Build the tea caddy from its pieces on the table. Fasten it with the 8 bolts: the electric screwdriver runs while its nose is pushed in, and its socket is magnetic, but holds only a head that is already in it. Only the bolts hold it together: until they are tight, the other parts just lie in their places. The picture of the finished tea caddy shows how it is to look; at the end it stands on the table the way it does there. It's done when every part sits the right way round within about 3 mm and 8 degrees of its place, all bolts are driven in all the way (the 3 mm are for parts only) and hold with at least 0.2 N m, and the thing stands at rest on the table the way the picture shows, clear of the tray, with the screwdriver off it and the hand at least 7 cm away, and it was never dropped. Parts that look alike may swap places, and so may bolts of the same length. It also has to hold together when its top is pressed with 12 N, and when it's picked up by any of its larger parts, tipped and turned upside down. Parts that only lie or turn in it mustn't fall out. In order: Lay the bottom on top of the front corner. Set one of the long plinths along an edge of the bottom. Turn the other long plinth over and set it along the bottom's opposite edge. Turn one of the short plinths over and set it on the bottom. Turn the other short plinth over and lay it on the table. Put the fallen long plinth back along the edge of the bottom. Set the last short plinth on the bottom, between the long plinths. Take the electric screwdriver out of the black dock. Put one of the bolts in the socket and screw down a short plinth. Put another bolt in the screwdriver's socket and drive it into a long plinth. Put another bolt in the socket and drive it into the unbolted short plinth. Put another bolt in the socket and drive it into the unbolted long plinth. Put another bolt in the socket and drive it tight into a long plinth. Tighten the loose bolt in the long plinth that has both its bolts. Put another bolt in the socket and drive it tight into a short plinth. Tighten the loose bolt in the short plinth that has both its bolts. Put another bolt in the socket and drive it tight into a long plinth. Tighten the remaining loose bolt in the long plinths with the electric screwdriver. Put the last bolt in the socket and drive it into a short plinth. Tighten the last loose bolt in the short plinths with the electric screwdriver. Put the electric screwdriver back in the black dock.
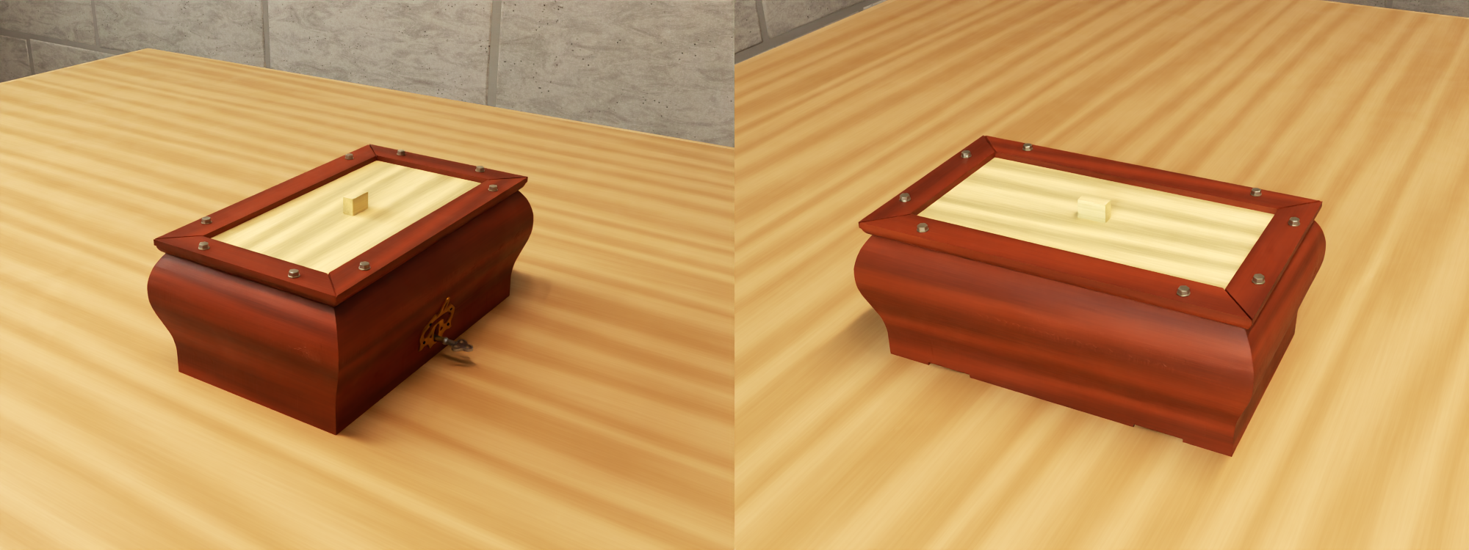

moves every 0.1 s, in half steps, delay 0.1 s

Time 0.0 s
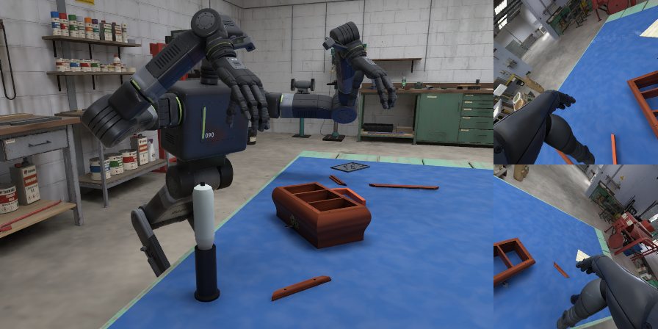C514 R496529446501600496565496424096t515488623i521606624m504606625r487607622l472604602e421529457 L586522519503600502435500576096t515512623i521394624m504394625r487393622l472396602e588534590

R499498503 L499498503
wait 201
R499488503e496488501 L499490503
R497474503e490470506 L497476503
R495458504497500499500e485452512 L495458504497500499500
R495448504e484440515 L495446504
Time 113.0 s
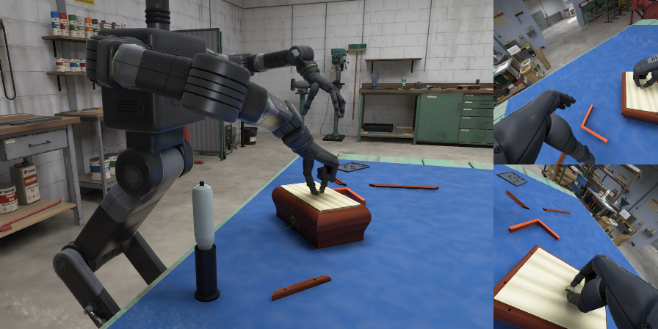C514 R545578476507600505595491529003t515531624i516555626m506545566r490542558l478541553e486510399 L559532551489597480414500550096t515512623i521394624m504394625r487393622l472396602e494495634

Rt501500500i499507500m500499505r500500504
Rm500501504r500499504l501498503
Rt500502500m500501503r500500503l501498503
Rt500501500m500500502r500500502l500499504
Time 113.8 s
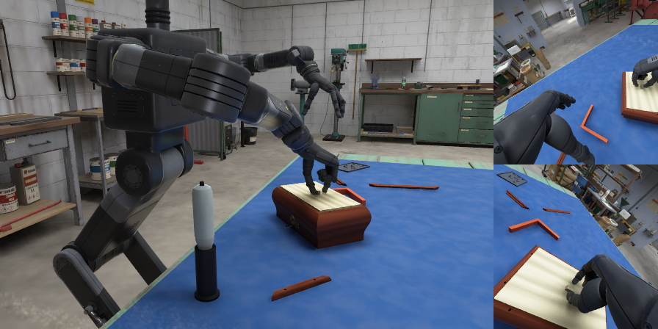C514 R545578476507600505595492529008t515531624i515563626m506544573r490541565l479539559e486510399 L559532551489597480414500550096t515512623i521394624m504394625r487393622l472396602e494495634

R496476491m500499501r500499501
R494462485
R490452480
R492454479
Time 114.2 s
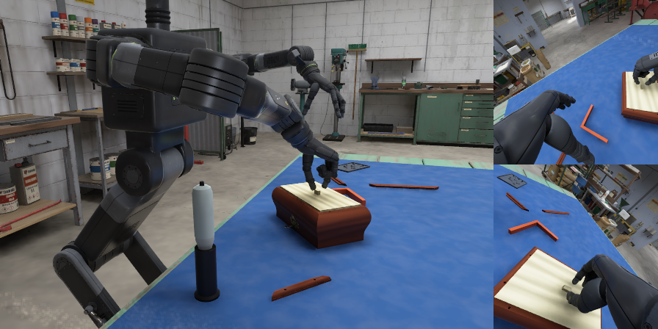C514 R544572474508600505595491529007t515531624i515563626m506543574r490540566l479539559e484505396 L559532551489597480414500550096t515512623i521394624m504394625r487393622l472396602e494495634

R494468485
R497482493
hold
hold
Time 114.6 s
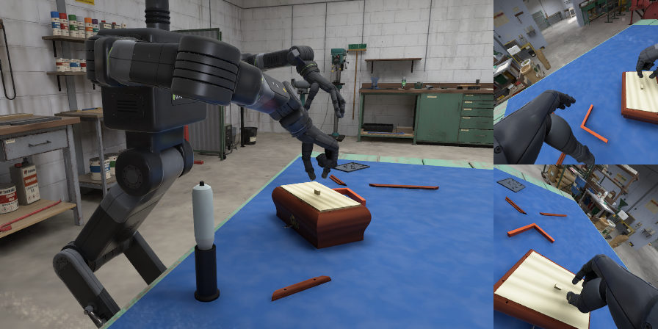C514 R543567472507600505595491529007t515531624i515563626m506543574r490540566l479539559e483503394 L559532551489597480414500550096t515512623i521394624m504394625r487393622l472396602e494495634

hold
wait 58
Li499500500m500504500
Li498500500m500524497r500516501l500505502
Li496500500m501550480r500544493l502529507
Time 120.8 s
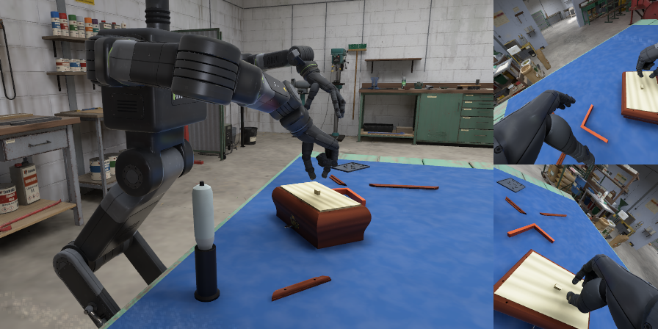C514 R543567472507600505595491529007t515531624i515563626m506543574r490540566l479539559e483503395 L559532551489597480414500550096t515512623i520394624m504402625r488397622l472397603e494495634

Li495500500m502554456r502562465l506558491
Lm502533457r503547448l507557463
Lm501511475r502518458l505531455
Lm500502493r501503482l501506468
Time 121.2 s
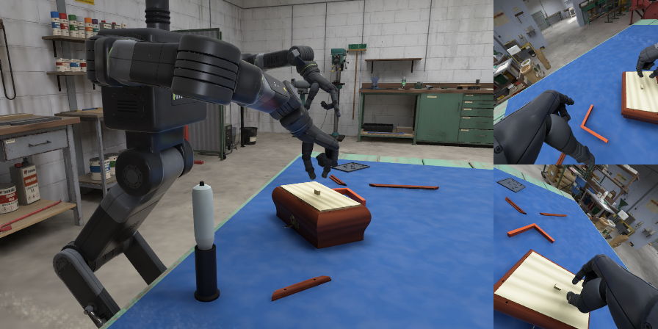C514 R543567472507600505595491529007t515531624i515563626m506543574r490540566l479539559e483503395 L559532551489597480414500550071t515512623i515396624m506455579r490460574l479462573e494495634

Lm500501495l500500490
Lr500500498l501500498
Lr500499496l500500498
Ll500500498
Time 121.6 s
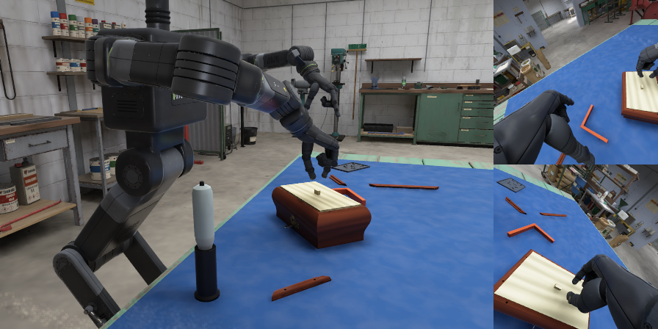C514 R543567472507600505595491529007t515531624i515563626m506543574r490540566l479539559e483503395 L559532551489597480414500550071t515512623i515396624m506456574r490460568l479461562e494495634

Lr500500498
Ll500500499
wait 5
R496496495 L499498498t500495501i500505501
R493492488 L501498497500502500500t500490501i500510501
R487482473501504502500e483480483 L506498498502504499500t500488501i500511500
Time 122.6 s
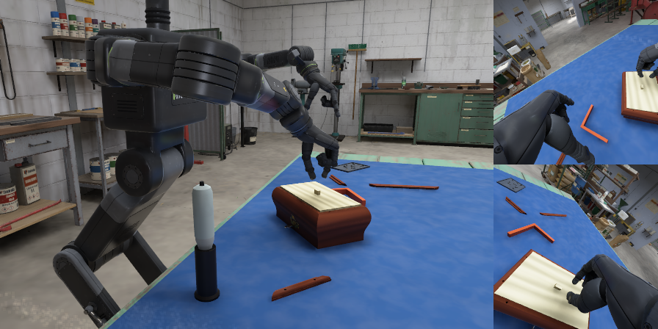C514 R543566472507600505595492529007t515531624i515563626m506543574r490540566l479539559e482502394 L560532551489597480414500551066t515509624i515401626m506456574r490460566l479461560e494495634

R479470457502508506500 L512498498502506499500t500489499i500508498
R468458439504510505500 L518500497501506497500t500489493i500508490
R459450421505512507500 L521502498503508497500t500488486i500512483
R454446408507514506500 L523502498503510497500t501489485i501510485
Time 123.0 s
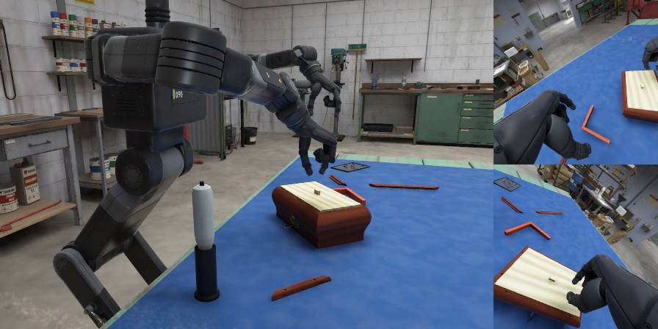C514 R538560462505600507597494524007t515531624i515563626m506543574r490540566l479539559e472497385 L563532551489598482416501554042t515493620i515415620m506456574r490460566l479461560e497497632

R451446401507516506500e401466444 L525502497503512497500t501490489i501510492
R449450402506516504500 L525504497503512497500t500495495i500503498
R448450404507516502500 L525502499505512496500t500494498i500504499
R447454407507516502500 L533502502505514496500t500497499i500502499
